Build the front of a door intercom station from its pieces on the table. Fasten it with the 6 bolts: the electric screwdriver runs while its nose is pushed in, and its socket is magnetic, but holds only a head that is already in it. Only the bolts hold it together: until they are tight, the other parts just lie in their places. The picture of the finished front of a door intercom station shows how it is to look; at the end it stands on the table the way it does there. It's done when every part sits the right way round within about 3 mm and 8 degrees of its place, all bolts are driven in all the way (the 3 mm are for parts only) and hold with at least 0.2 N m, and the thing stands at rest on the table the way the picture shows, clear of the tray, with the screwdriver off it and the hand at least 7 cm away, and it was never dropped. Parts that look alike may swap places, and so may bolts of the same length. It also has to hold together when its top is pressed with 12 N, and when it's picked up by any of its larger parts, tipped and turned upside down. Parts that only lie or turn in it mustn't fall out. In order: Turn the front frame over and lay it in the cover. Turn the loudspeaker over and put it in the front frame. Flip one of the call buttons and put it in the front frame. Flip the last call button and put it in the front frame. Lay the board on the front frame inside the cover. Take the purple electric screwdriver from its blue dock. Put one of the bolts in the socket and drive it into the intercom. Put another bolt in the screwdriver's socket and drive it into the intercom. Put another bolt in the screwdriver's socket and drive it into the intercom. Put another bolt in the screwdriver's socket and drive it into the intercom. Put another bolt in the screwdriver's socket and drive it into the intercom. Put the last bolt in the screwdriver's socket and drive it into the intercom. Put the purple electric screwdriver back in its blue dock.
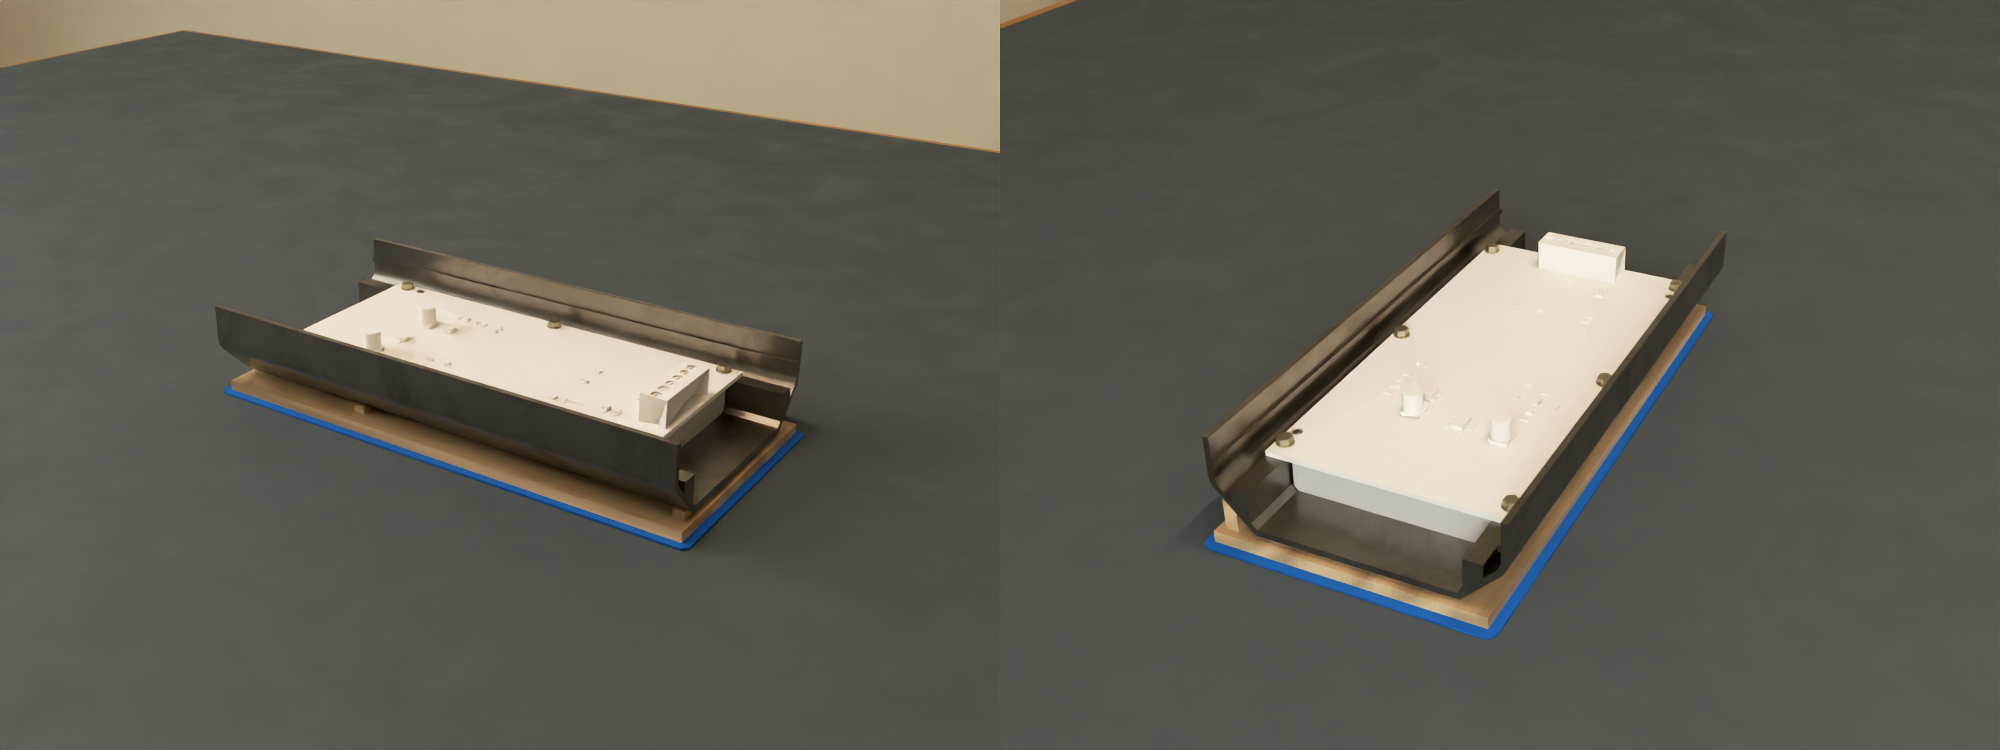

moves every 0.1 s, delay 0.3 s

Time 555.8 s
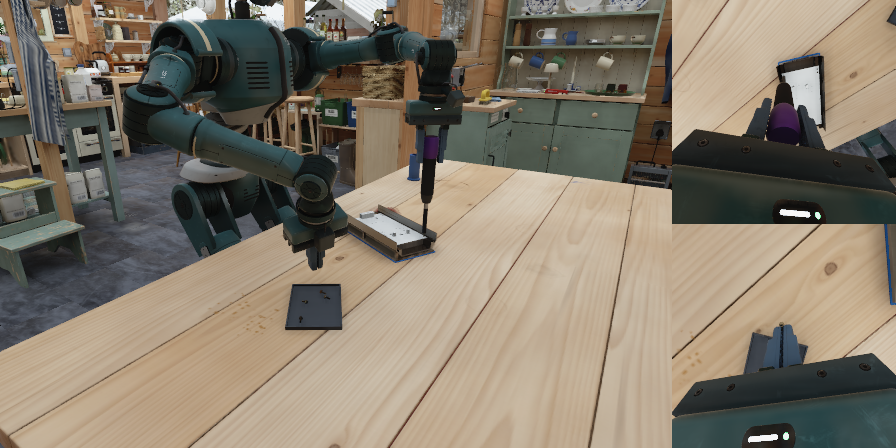C521 R487595454498591542589483542002e419523445 L549555495500600500400500493034e535493569

R505491527524516506500
R505491527523516506500
R505491526523516505500 L500499500
R506491525523516504500
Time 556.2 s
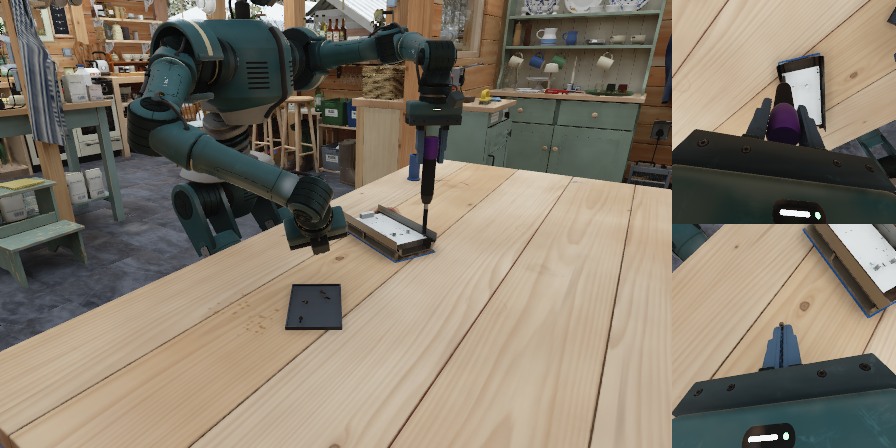C521 R489592465505569572597480512002e419528447 L549555495500600499400500493034e535493569

R506492522521514504500e490511504
R505493519518512504500
R503495514513509503500 L500499500
R502497509508506502500
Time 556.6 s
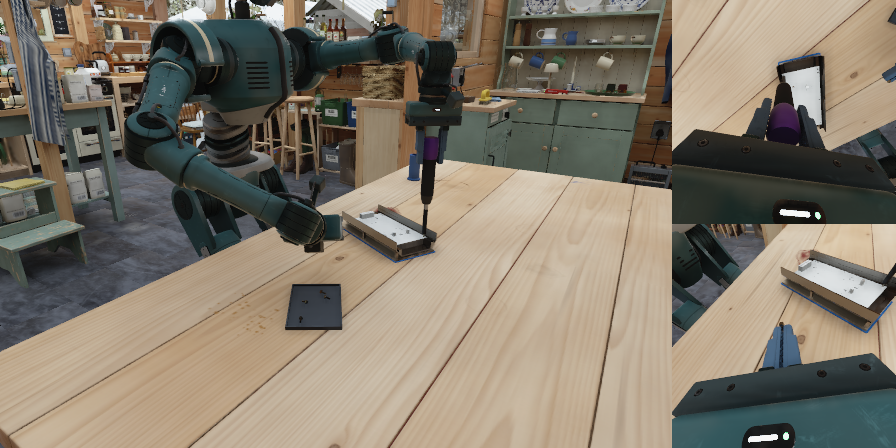C521 R491588476520542589598490483002e415535449 L549555495500600499400500493034e535493569

R501498504504503501500
hold
R500501500
hold
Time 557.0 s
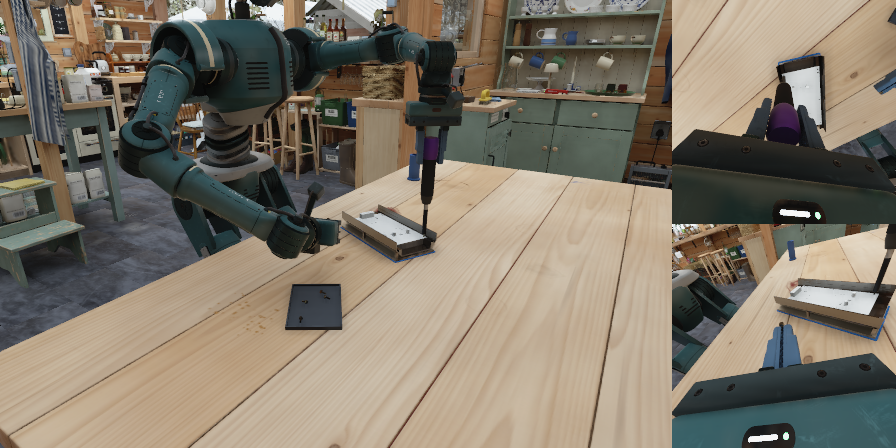C521 R493586483531524592595500468002e412538450 L549555495500600500400500493034e535493569

hold
hold
hold
L500500500
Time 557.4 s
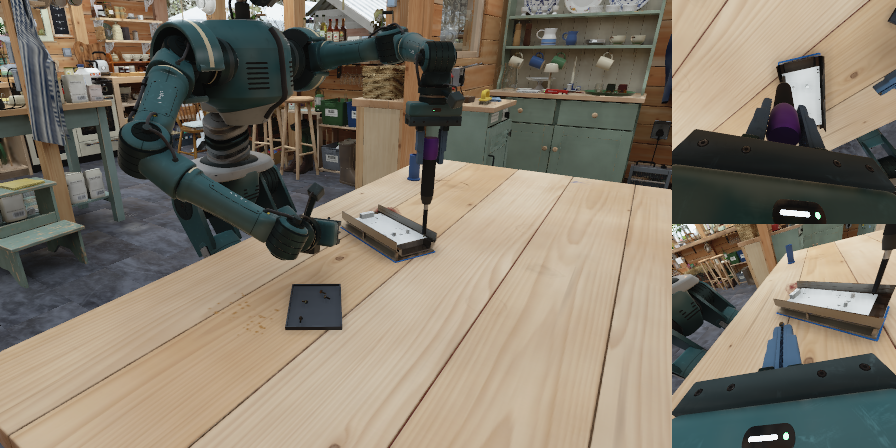C521 R493586483532523592594500467002e412538450 L549556495500600500400500493034e535493569

L500502501
L500503501
L500503500
L499504500
R500500500 L499506500
L500507500
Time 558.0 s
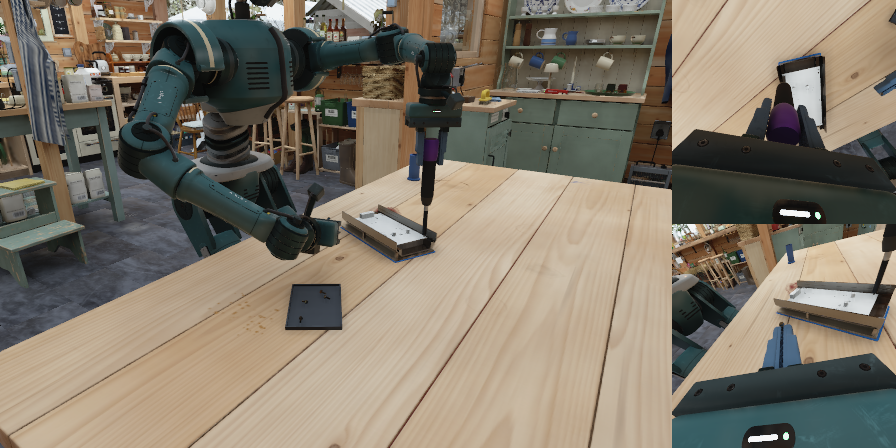C521 R493586483532523592594500467002e412538450 L549556495500600499400500493034e535494569

L500507500
hold
L500506500
hold
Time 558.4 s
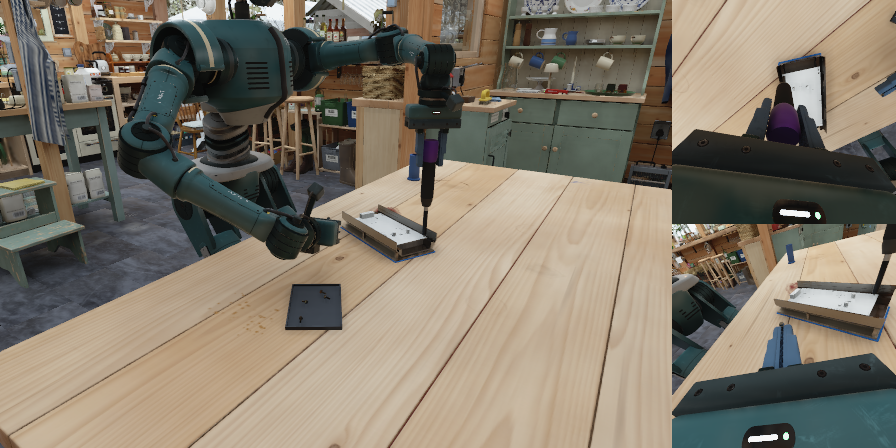C521 R493586483532524592594500467002e412538450 L549557495500600499400500492034e535494569

L500506500
hold
hold
L500506500
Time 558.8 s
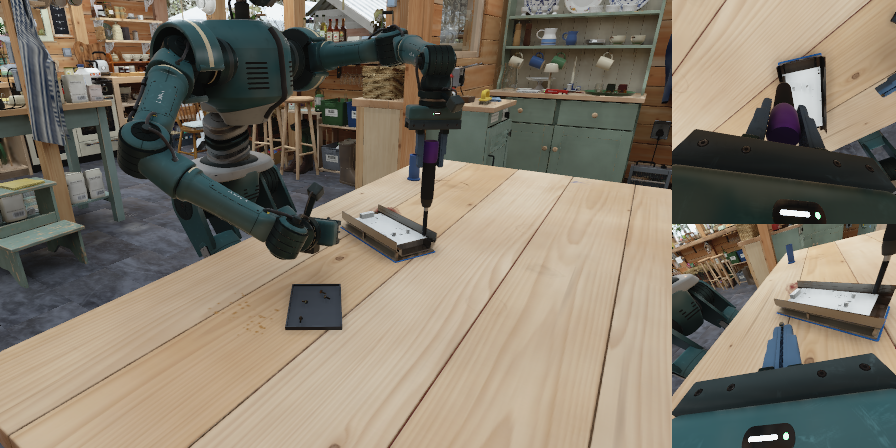C521 R493586483532524592594500467002e412538450 L549557495500600499400500492034e535495568

hold
L500506500
hold
L500506500
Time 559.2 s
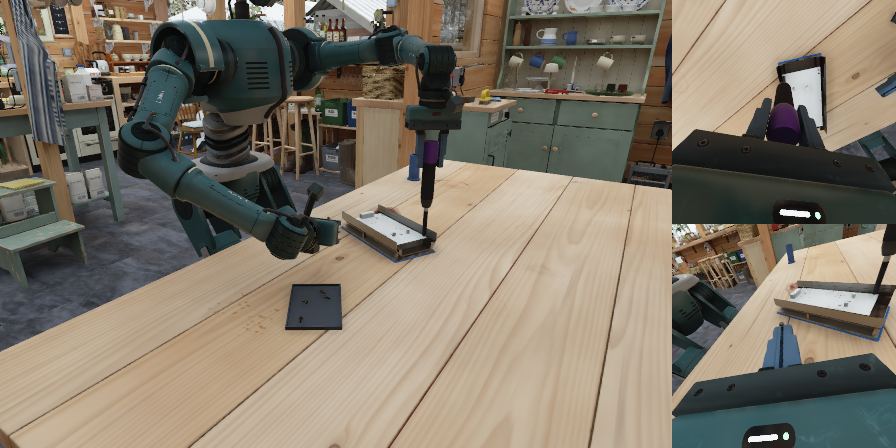C521 R493586483532524592594500467002e412538450 L549557495500600499400500492034e535495568

L499506500
hold
hold
hold
